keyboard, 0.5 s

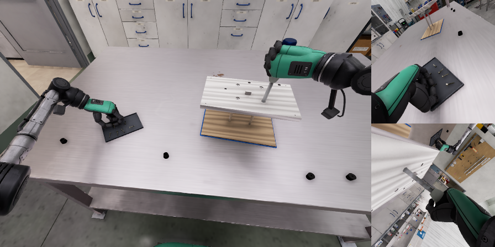R 243 218 445, 3 9 100, -99 16 1, 0, tips 35 64 102, 20 38 67, 5 37 67, -10 33 63, -22 31 60. L -300 494 421, 12 98 -15, -95 7 -29, 0, tips 18 -38 104, 19 -56 106, 6 -43 71, -10 -41 63, -21 -39 57. Base. Head 6 39. Camera 491, -1 75 66, 100 2 0

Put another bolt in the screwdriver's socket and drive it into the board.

L> f2 thumb 0 -2 0 index 0 3 0 middle 0 0 -6 ring 0 0 -4 little 0 -1 -4
